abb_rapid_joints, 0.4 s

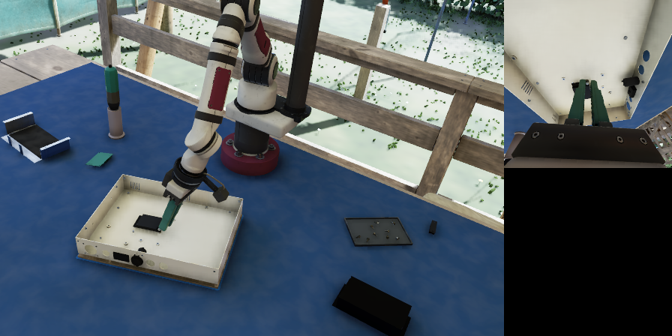R joints -15 38 112 -46 35 121, 397 29 50, 15 -28 -95, 98 14 12, 10. Camera 969 546 768, -71 -39 -58, -54 84 9
MoveAbsJ [-14.7,37.9,112.4,-45.6,35.2,121.0], vmax, fine, tool0;
g_MoveTo 9.6;

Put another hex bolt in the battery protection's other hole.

MoveAbsJ [-23.2,33.1,110.5,-38.9,42.7,93.8], vmax, fine, tool0;
g_MoveTo 43.6;
